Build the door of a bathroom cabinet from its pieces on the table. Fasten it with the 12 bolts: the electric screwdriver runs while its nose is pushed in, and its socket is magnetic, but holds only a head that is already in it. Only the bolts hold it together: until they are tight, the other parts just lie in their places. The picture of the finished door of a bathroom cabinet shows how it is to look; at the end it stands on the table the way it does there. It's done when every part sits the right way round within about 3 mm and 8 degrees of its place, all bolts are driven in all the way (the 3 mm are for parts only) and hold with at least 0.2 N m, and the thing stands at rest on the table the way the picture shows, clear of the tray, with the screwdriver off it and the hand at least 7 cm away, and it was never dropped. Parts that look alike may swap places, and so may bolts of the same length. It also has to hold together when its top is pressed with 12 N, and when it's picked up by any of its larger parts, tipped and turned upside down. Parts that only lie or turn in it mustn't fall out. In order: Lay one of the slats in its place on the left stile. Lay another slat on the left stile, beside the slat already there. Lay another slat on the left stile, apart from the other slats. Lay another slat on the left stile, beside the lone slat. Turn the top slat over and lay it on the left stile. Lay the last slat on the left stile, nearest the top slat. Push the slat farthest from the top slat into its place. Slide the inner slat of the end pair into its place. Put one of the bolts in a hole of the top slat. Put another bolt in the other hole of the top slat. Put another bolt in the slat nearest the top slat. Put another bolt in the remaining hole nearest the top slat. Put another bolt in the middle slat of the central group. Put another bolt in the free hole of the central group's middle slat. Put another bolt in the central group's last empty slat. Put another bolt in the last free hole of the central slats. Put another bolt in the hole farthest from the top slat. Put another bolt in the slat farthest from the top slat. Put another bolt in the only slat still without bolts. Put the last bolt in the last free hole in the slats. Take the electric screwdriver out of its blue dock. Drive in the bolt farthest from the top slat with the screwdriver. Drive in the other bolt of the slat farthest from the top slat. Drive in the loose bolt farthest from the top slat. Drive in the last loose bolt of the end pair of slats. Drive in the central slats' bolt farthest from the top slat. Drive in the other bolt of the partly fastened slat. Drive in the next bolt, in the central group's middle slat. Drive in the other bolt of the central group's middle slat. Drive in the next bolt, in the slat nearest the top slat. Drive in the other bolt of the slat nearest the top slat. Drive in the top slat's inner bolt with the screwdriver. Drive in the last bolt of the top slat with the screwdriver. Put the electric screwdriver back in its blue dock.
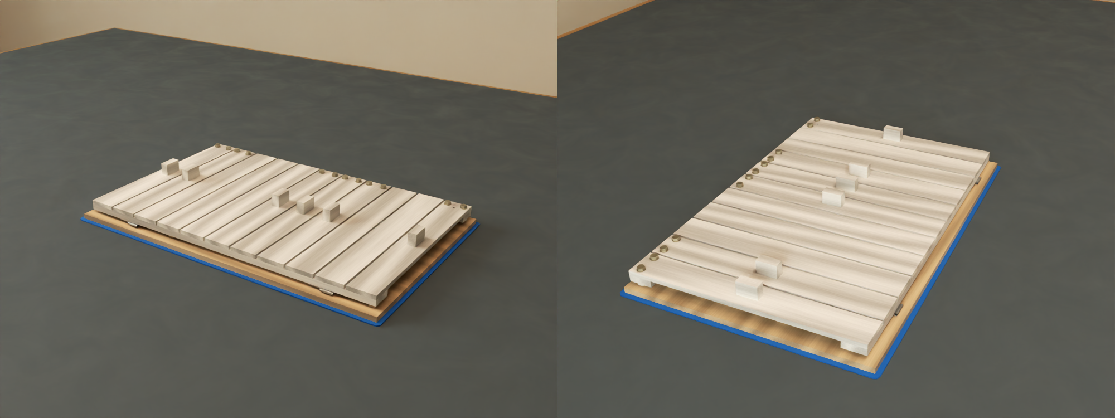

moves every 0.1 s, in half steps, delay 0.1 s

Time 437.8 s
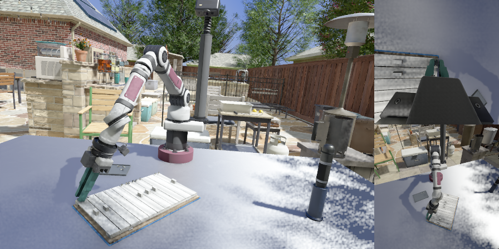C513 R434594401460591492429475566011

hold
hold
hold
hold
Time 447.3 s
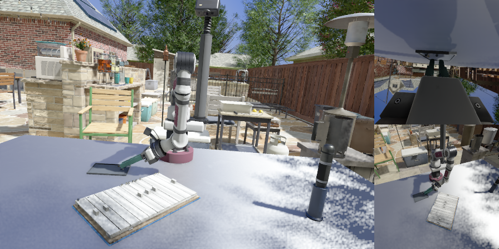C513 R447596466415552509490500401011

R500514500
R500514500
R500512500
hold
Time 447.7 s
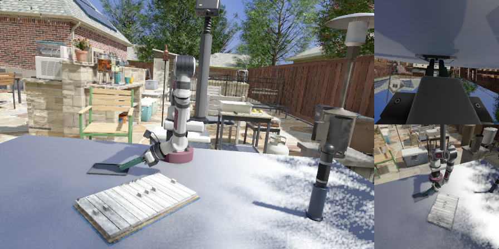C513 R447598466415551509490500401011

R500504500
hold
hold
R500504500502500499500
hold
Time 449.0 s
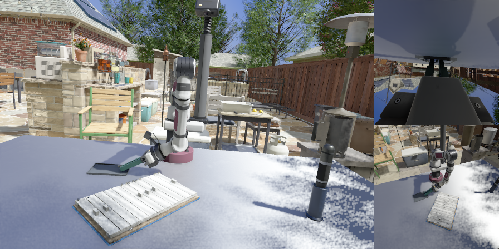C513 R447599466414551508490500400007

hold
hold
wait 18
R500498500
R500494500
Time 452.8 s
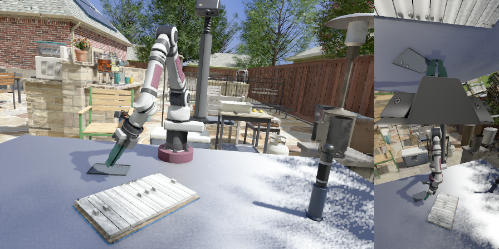C513 R442585439453588509439475425006

R492496453477524478500
R491498451476524476500
R494502452476522476500
R494504452475522478500
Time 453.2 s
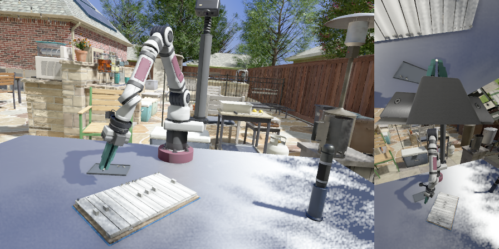C513 R440584430469595501423475441006

R493504450477524478500
R493506450477524478500
R493508450476524476500
R491510451475524478500
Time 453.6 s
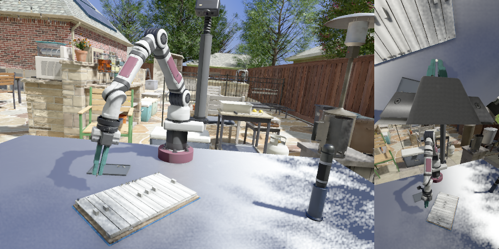C513 R439585420483598489411480459006

R491510451475524478500
R494514452477524478500
R495516456477522478500
R495520460478518481500
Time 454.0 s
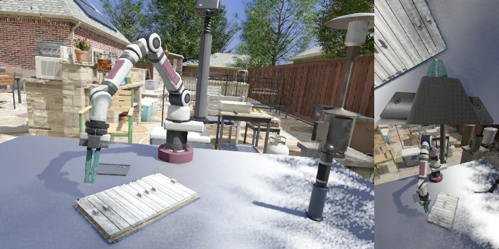C513 R437588410496597475403490478006

R493522470484514485500
R495524480491510489500
R500520489
R501514497497502499500
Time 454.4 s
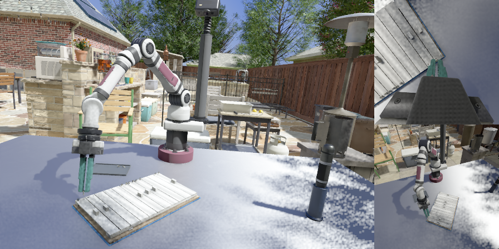C513 R436592404502594466401498487006

hold
hold
hold
hold
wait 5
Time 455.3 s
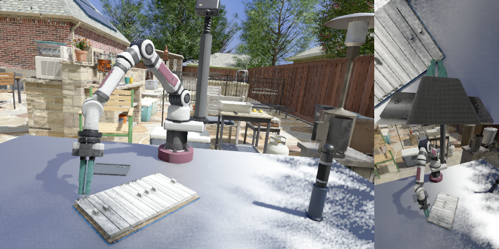C513 R436593404502594465401498488006

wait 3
R500502500
R502504499
R503504497
R501504497
R500504500
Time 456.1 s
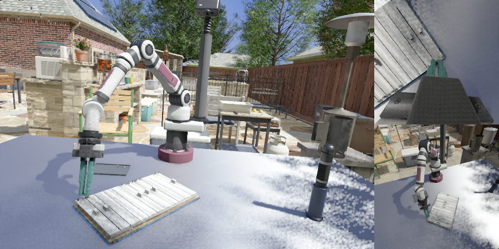C513 R436594404502594465401498488006

R500506500
hold
R500502500
hold
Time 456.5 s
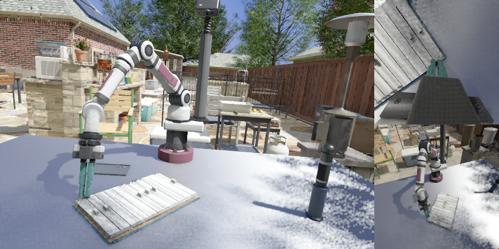C513 R436595404502594465401498488006

hold
R500500500
hold
R500502500
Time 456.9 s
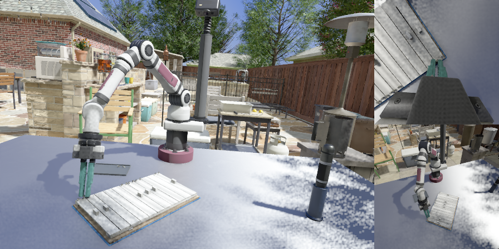C513 R436595404502594465401498488006

R500502500500500500514
R500502500500500500505
hold
hold
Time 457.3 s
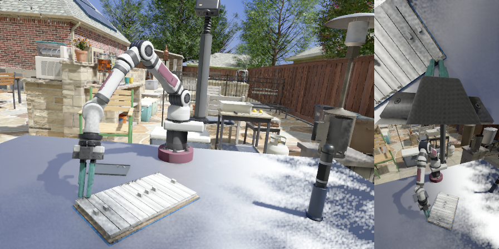C513 R436595404502594465401498488011

hold
hold
hold
hold
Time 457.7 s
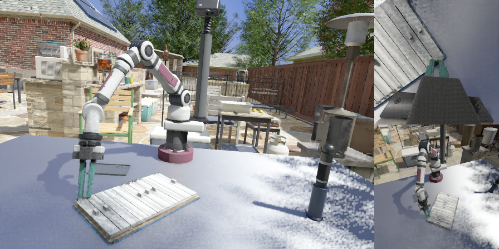C513 R436595404502594465401498488011

hold
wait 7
R500498500
R500496500
R500490500
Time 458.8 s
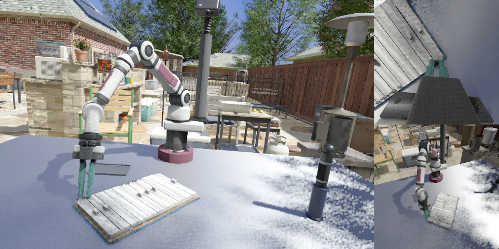C513 R436595404502594465401498488011

R499484503503500501500
R499478513506498504500
R502476523511494506500
R505474535519490509500
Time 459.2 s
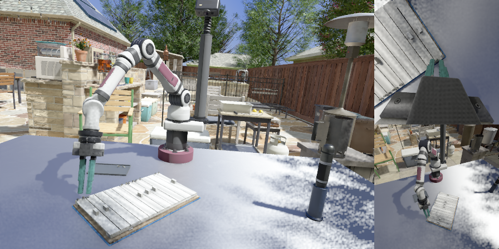C513 R436592405501594467401497487011

R506476548525488511500
R506480557529488515500
R506484561532486516500
R504486562533484516500
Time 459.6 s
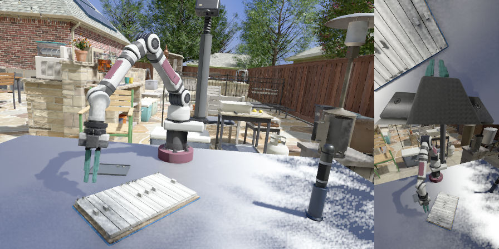C513 R437587414496598481403492479011

R503488565536484517500
R503490565536486517500
R505492564534486517500
R505496564534484517500
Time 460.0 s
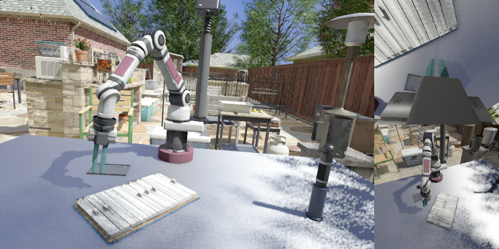C513 R438585426485599503407487466011

R505498564534484517500
R505500564533486516500
R504502562534486517500
R504504562536486517500
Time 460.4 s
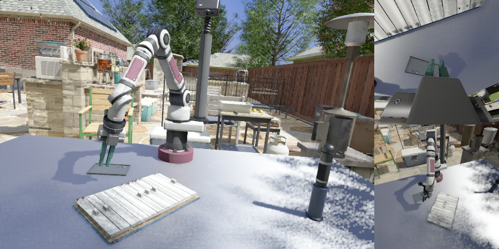C513 R439584439472594522413485453011

R504506562536484517500
R504510562533484516500
R504512562533486516500
R505514559533486516500
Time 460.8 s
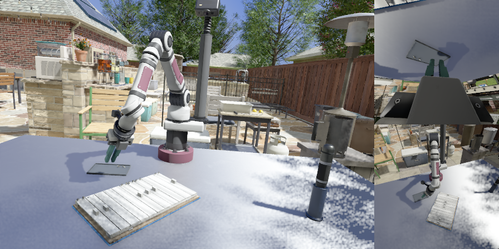C513 R439586452458582539421488441011

R504516557534486517500
R504518557532484516500
R503520556532486516500
R504524549528488514500
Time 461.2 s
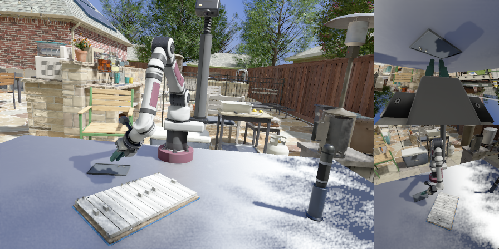C513 R440589464445566551429493430011

R503526540523490512500
R502522528514494507500
R500516515508496503500
R501510506
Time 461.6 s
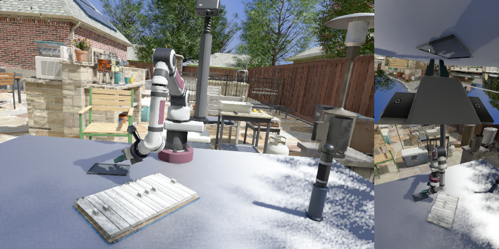C513 R440594472436552556434499425011

hold
hold
hold
hold
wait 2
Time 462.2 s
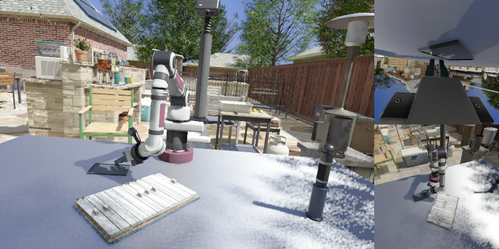C513 R441595473435551556435500424011

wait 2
R500504500
R501510502
R501512502
R500512500500502500500
R499508498500508500500
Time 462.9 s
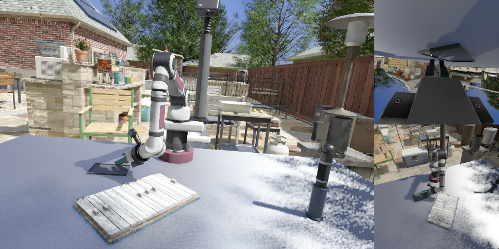C513 R441597473435551556435500424011

R499504498500514500500
R497500497500518500500
R497500497500520500500
R497500497500520500500
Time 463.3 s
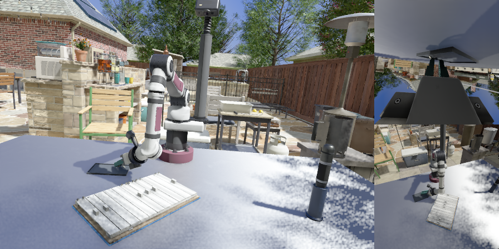C513 R440598473440551562429500430011

R497500497500520500500
R497500497500518500500
R497500499500518500500
R497500499500512500500
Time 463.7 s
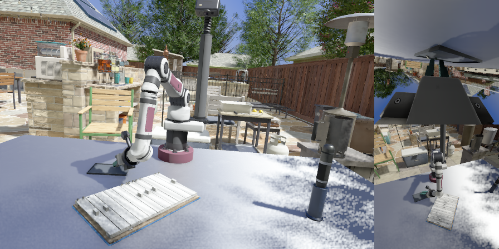C513 R439598472449551570419500441011

hold
R503498501
R505496502
R503496503
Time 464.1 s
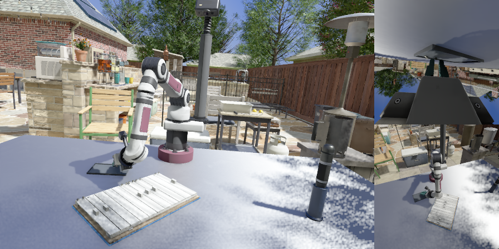C513 R439597472453551572416501445011

hold
hold
hold
hold
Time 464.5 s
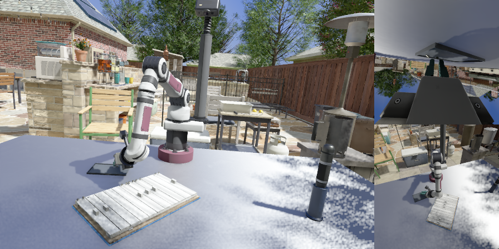C513 R440597473453551572416500445011

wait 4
R500502500
R500504500
R500508500500502500500
R500510500
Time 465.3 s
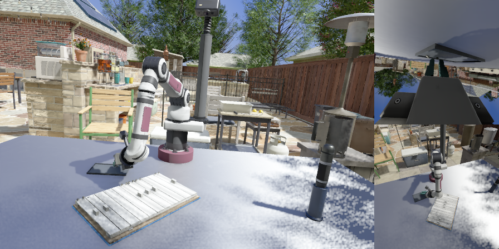C513 R440597473453551572416500445011

R500508500
R500506500
hold
hold
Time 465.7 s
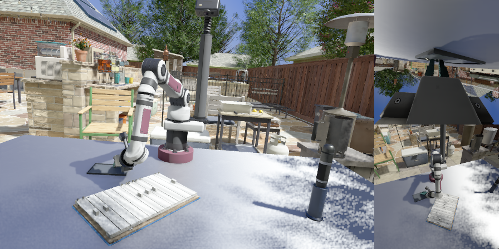C513 R440599473454551573416500446011

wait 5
R500502500498502501489
hold
R500502500499500498500
hold
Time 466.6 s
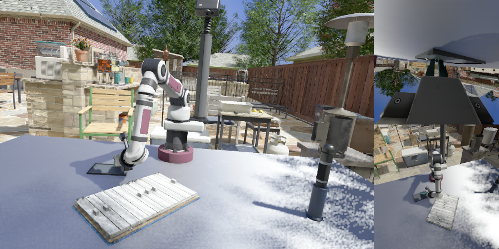C513 R440599473454551573415500447006

hold
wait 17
R500498500
R499494498
R498486496498500501500
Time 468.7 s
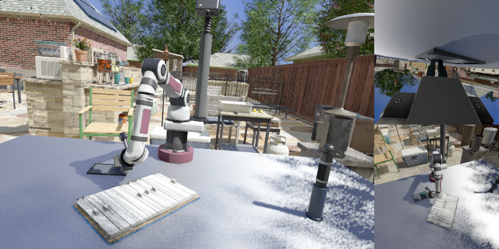C513 R440599473454551573416500446006

R499480492496502500500
R501476482488504497500
R500474471482508495500
R498472457475510494500
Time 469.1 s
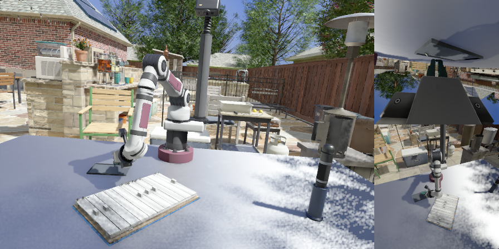C513 R440595471456555571415499448006

R497474449470512492500
R499478444465514491500
R500480441464514492500
R500482441463514490500
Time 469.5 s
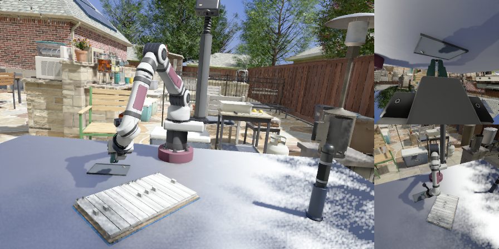C513 R439590461464570561411494456006

R499484439463512490500
R499488439465514490500
R497490440465514490500
R499494439463512490500
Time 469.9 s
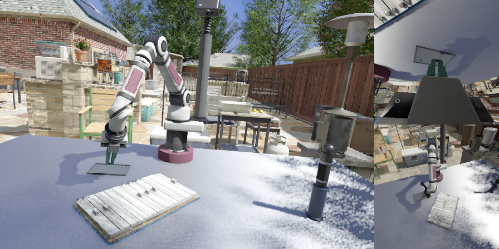C513 R439586448475586544406490467006

R499494439463512490500
R501498438463514490500
R499500439463514490500
R499502439463514490500
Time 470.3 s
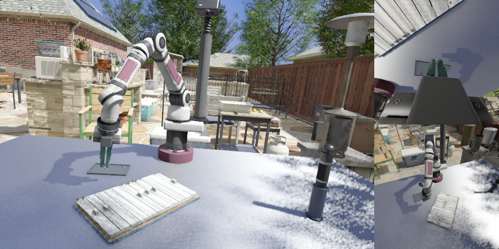C513 R439585436484596523403489479006

R499504439463514490500
R501506438463514490500
R499508439463512490500
R498510437463512490500
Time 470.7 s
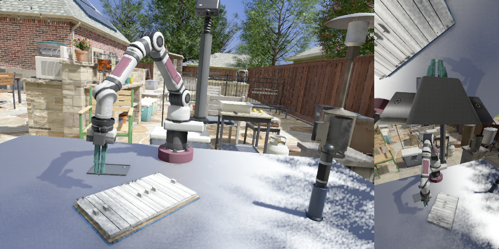C513 R439585423492600499401492491006

R499514439464512492500
R497518444466512493500
R496522453473510493500
R498524466480508494500
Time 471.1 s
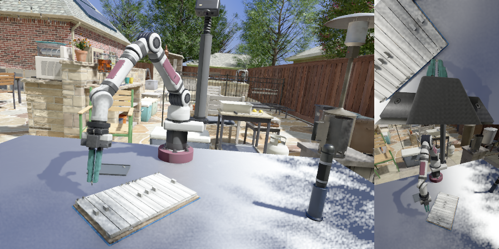C513 R438588411497597476400497501006

R499524478485506496500
R500520491
R500512500
R501506502
